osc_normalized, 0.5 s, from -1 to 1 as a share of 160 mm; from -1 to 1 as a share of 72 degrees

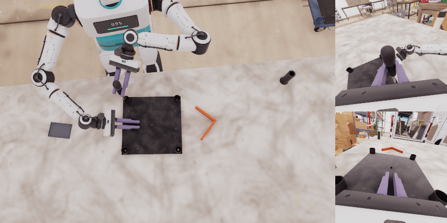R 576 -11 28, 17 92 -36, 98 -18 0, 17. L 456 -52 220, 71 -42 -56, -52 -86 -1, 29. Base. Camera 902 91 1375, -26 5 -96, 20 98 -1

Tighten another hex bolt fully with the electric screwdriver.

[0.000, 0.000, 0.000, 0.000, 0.000, 0.000, 0.74, 0.643, -0.130, 0.124, 0.000, 0.000, 0.000, 1.00, 0.000, 0.000, 0.000]
